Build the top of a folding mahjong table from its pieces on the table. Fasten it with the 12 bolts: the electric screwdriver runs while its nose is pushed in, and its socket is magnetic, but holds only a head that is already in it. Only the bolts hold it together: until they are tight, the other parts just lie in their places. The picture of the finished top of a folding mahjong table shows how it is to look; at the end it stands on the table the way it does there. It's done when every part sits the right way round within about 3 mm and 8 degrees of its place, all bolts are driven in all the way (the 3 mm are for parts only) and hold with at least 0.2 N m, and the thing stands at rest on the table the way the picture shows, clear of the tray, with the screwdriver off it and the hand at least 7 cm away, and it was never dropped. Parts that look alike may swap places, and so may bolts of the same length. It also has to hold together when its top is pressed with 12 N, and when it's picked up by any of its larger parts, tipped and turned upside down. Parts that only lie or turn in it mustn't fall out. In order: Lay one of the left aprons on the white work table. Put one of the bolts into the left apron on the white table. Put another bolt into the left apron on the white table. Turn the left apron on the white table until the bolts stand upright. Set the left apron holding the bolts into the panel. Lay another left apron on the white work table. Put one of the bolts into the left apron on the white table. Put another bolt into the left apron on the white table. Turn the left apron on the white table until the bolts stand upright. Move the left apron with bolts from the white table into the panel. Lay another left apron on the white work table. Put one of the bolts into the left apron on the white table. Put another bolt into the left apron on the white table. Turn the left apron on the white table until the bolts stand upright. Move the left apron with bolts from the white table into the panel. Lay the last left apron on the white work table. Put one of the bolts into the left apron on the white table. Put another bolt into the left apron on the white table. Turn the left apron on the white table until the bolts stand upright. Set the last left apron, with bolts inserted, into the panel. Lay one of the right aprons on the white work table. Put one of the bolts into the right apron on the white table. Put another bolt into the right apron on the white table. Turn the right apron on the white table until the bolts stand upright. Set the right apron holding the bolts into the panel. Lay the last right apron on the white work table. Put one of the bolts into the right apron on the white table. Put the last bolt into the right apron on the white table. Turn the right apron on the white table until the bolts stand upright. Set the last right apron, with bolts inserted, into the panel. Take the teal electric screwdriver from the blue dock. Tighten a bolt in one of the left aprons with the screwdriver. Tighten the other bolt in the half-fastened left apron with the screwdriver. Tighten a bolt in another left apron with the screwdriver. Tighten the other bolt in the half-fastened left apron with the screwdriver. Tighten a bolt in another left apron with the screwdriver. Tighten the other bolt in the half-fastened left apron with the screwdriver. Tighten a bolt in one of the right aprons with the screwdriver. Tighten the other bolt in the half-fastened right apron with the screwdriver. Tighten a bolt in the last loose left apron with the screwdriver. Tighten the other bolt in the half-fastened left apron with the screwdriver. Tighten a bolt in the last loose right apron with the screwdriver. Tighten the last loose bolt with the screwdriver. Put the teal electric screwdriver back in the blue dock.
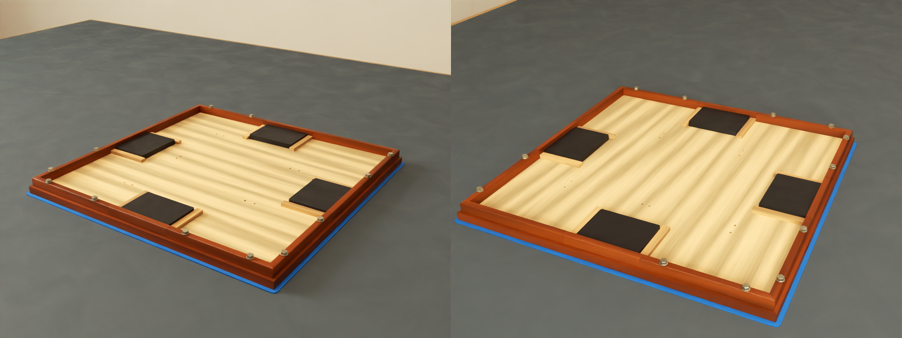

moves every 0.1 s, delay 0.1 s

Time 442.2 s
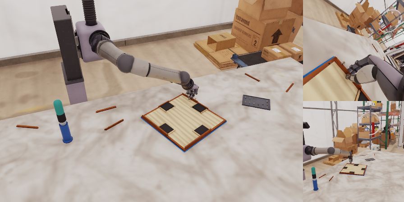C537 R557717552500600500570500572002t513531605i520545606m506545606r492534550e473648524

hold
Rr500501499
Rt500510497
hold
R500499501
R500499501500502500500
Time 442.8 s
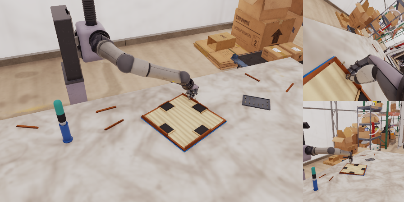C537 R557717552500600500570500572002t512531605i520545606m506546606r492535548e473648524

R499499501500503500500
R499499501500504500500
R499499501500504500500
R499499500500503500500
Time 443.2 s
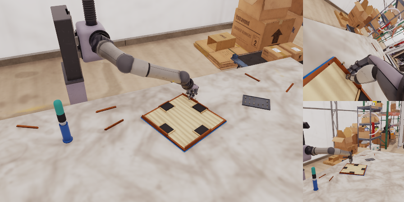C537 R557717552500600501572500569002t512531605i520545606m506546606r492535548e472648523

R499499500500502500500t501510497
R499499500500501500500
Rm499496498
hold
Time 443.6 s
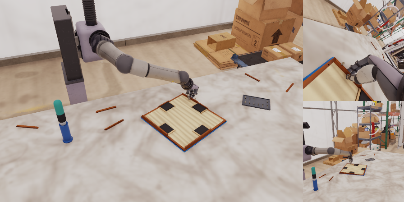C537 R557717552500600501574500568002t512531605i520545606m506546606r492535548e472648523

R499499500
hold
hold
hold
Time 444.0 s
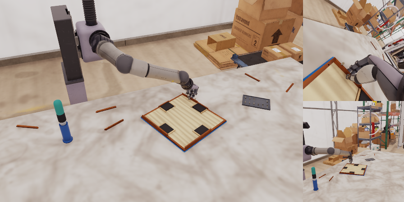C537 R557717552500600501574500567002t512531605i520545606m505546606r492535548e472648523

Rt501505499i500498499m500498499
Rt500499500i500501500m500501500
Rt500498500i500502500m500502500
Rt500497500i500503500m500503500
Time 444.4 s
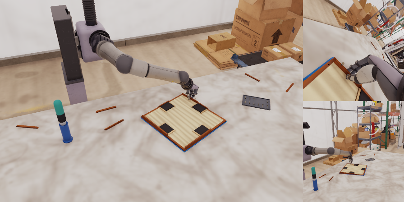C537 R557717552500600501574500567004t512530605i520546606m505547606r492535548e472648523

Rt500497500i499503500m500503500
Ri500504500r500500501
Rt500500499i500502500m500500499r500499504
Rt501501499r500498505
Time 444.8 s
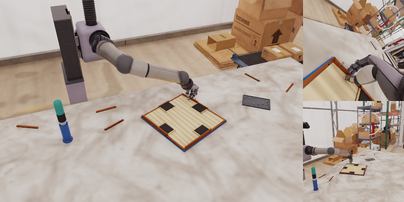C537 R557717552500600501574500567011t512527605i520550606m505550606r492535549e472648523

Rt501502499r500499505
Ri500499499
Rt500501500r500500502
hold
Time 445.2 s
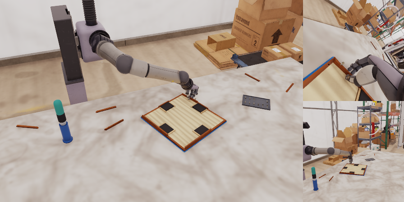C537 R557717552500600501574500567008t513529604i520549605m505549605r492534554e472648523

Rr500500501
hold
hold
hold
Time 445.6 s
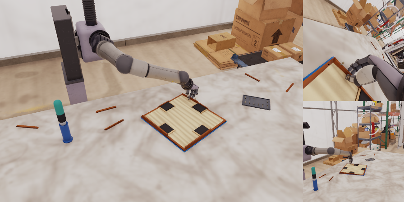C537 R557717552500600501574500567008t513529604i520549605m505549605r492534555e472648523

hold
hold
hold
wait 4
R499500501500498500500
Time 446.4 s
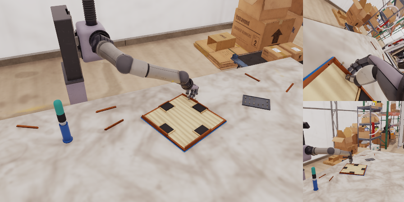C537 R557717552500600501574500567008t513529604i520549605m505549605r492534555e472648523

R499500501500496500500
R499500500500495500500
R499500500
R499500500499498499500
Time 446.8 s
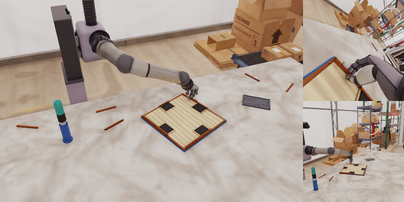C537 R557717552499600501571500571007t513529604i520549605m505549605r492534555e472648524

hold
hold
Rt500504500i500496500m500496500
hold
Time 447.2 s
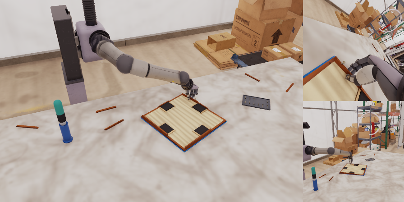C537 R557717552500600500570500571007t513530604i520549605m505549605r492534555e472648523

Rt500505500i500496500m500495500
Rt500502499i499500500m500499499
Rt500507497i499498499m500498498r500500499
Rt501509497m500497498r500500497
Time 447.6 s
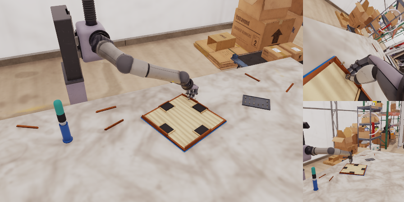C537 R556717552500600500570500571004t513530605i520547605m505547605r492534555e472648523

Ri500497499
Rt501507498
Rr500500498
Rr500500498
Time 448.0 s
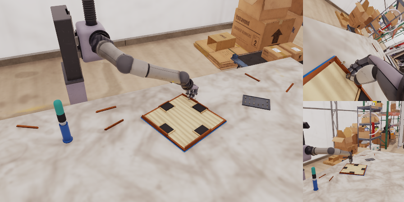C537 R556717551500600500570500571003t513532604i520547605m505547605r492534552e472648523

Rr500500498
Rr500500498
Rr500501498
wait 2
Rr500501499
hold
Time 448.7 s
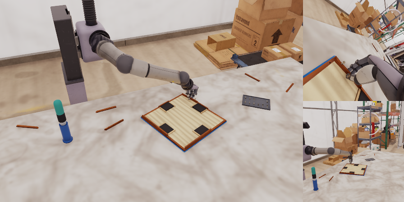C537 R556717551500600500570500571003t513532604i520547605m505547605r492536548e472648523

hold
hold
hold
hold
hold
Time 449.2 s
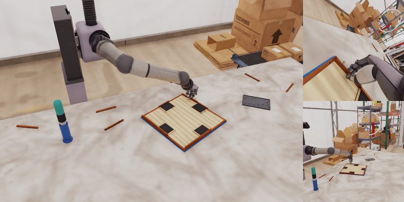C537 R556717551500600500570500571003t513532604i520547605m505547605r492536548e472648523

R500499501
R500499501500501500500
R499499501500502500500
R499498501500503500500
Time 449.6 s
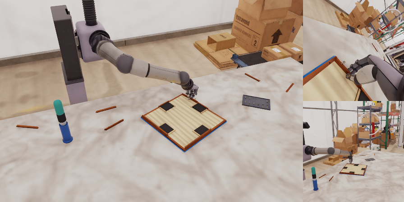C537 R557717552500600500571500571003t513532604i520547605m505547605r492536548e472648523

R499499501500504500500
R499499501500504500500
R499499501500503500500
hold
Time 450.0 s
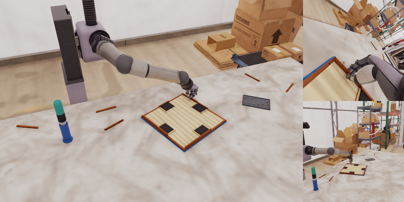C537 R556717552500600500574500568003t513532604i520547605m505547605r492536548e471648523

R500499501500501500500
hold
hold
hold
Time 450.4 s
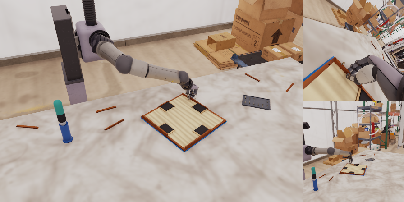C537 R557717552500600500574500567003t513532604i520547605m505547605r492536548e471648523

R500499500
hold
Rt500505499m500497499
Rt500502500i500499500m500499500
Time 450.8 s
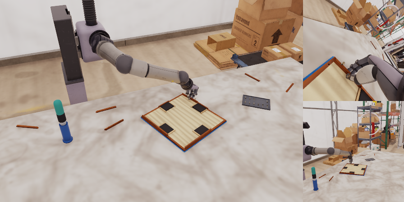C537 R557717551500600500574500567003t513532604i520547605m505547605r492536548e471648523

Rt500499500i500501500m500501500
Rt500498500i500502500m500502500
hold
hold
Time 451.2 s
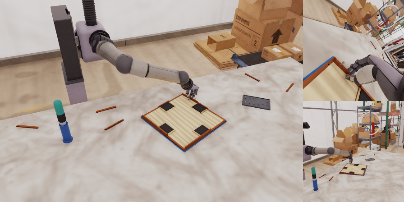C537 R557717551500600500574500567006t513530605i520548605m505549606r492536548e471648523

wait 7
Rt500500499
hold
Rr500500501
Rr500499504
Rt500500501i500501500r500499505
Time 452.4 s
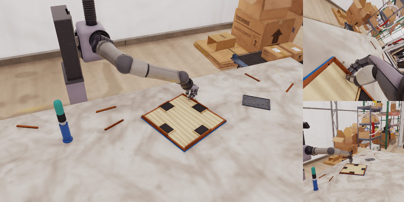C537 R557717551500600500574500567007t513530604i520549605m505549606r492536548e471648523

Rr500499504
Rr500499504
hold
hold
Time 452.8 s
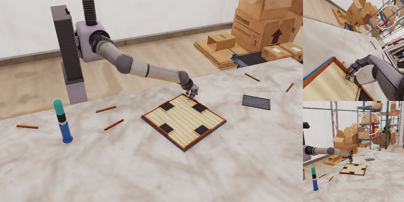C537 R557717551500600500574500567007t513530605i520549605m505549606r492534554e471648523

hold
hold
hold
Rt500499499
hold
hold
hold
Rt500500501
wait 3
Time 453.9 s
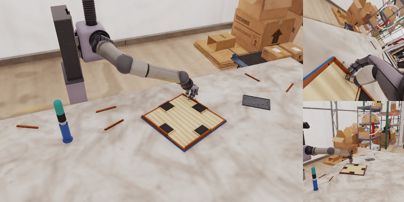C537 R557717551500600500574500567008t513529605i520549605m505549606r492534555e471648523

hold
hold
Rt500501499
hold
hold
hold
hold
hold
Rt500499501
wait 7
Rt500500499
hold
hold
hold
Rt500500501
hold
hold
hold
hold
hold
hold
Rt500500499
hold
hold
hold
